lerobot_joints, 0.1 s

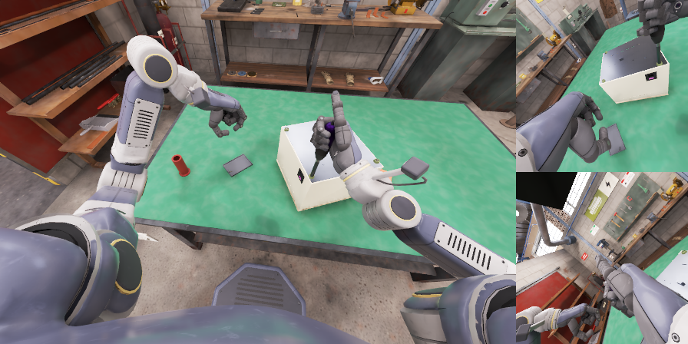R joints 76 65 -104 135 143 23 1, 417 -49 1136, 26 96 11, 94 -28 18, 0, tips 65 95 80, 22 35 63, 6 31 58, -11 28 52, -28 41 70. L joints 36 65 -40 103 69 -104 5, 470 133 1040, -6 -6 -100, -73 68 0, 5, tips 17 -32 107, 18 -62 108, 6 -43 74, -10 -41 66, -21 -39 59. Torso joints 529. Base. Camera 104 9 1380, 57 7 -82, 13 -99 0
{"right_j1.pos": 76.1, "right_j2.pos": 65.3, "right_j3.pos": -104.3, "right_j4.pos": 135.5, "right_j5.pos": 143.2, "right_j6.pos": 22.8, "right_j7.pos": 1.0, "right_grip.pos": 0, "right_thumb_x.pos": 65.2, "right_thumb_y.pos": 95.2, "right_thumb_z.pos": 79.8, "right_index_x.pos": 21.8, "right_index_y.pos": 34.6, "right_index_z.pos": 63.4, "right_middle_x.pos": 5.7, "right_middle_y.pos": 31.0, "right_middle_z.pos": 58.1, "right_ring_x.pos": -11.1, "right_ring_y.pos": 27.8, "right_ring_z.pos": 51.8, "right_little_x.pos": -28.0, "right_little_y.pos": 40.7, "right_little_z.pos": 69.9, "left_j1.pos": 35.5, "left_j2.pos": 65.0, "left_j3.pos": -39.9, "left_j4.pos": 103.3, "left_j5.pos": 69.1, "left_j6.pos": -103.7, "left_j7.pos": 4.6, "left_grip.pos": 6, "left_thumb_x.pos": 17.2, "left_thumb_y.pos": -32.2, "left_thumb_z.pos": 106.6, "left_index_x.pos": 18.3, "left_index_y.pos": -61.9, "left_index_z.pos": 107.7, "left_middle_x.pos": 6.0, "left_middle_y.pos": -43.2, "left_middle_z.pos": 73.7, "left_ring_x.pos": -9.9, "left_ring_y.pos": -40.7, "left_ring_z.pos": 65.7, "left_little_x.pos": -21.2, "left_little_y.pos": -38.8, "left_little_z.pos": 59.3, "t1.pos": 529.4, "forward.pos": 0.0, "left.pos": 0.0, "turn_left.pos": 0.0}

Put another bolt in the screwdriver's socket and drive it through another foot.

{"right_j1.pos": 76.2, "right_j2.pos": 64.6, "right_j3.pos": -104.3, "right_j4.pos": 135.4, "right_j5.pos": 142.8, "right_j6.pos": 22.7, "right_j7.pos": 1.1, "right_grip.pos": 0, "right_thumb_x.pos": 64.5, "right_thumb_y.pos": 95.6, "right_thumb_z.pos": 79.3, "right_index_x.pos": 21.8, "right_index_y.pos": 35.6, "right_index_z.pos": 61.5, "right_middle_x.pos": 5.6, "right_middle_y.pos": 32.9, "right_middle_z.pos": 57.7, "right_ring_x.pos": -11.5, "right_ring_y.pos": 28.9, "right_ring_z.pos": 50.9, "right_little_x.pos": -28.0, "right_little_y.pos": 40.6, "right_little_z.pos": 68.4, "left_j1.pos": 35.5, "left_j2.pos": 65.0, "left_j3.pos": -39.8, "left_j4.pos": 103.3, "left_j5.pos": 69.1, "left_j6.pos": -103.7, "left_j7.pos": 4.6, "left_grip.pos": 6, "left_thumb_x.pos": 17.1, "left_thumb_y.pos": -32.1, "left_thumb_z.pos": 106.6, "left_index_x.pos": 18.3, "left_index_y.pos": -61.6, "left_index_z.pos": 107.5, "left_middle_x.pos": 5.7, "left_middle_y.pos": -43.2, "left_middle_z.pos": 73.6, "left_ring_x.pos": -9.9, "left_ring_y.pos": -40.7, "left_ring_z.pos": 65.5, "left_little_x.pos": -21.0, "left_little_y.pos": -38.8, "left_little_z.pos": 59.3, "t1.pos": 529.3, "forward.pos": 0.0, "left.pos": 0.2, "turn_left.pos": 0.0}
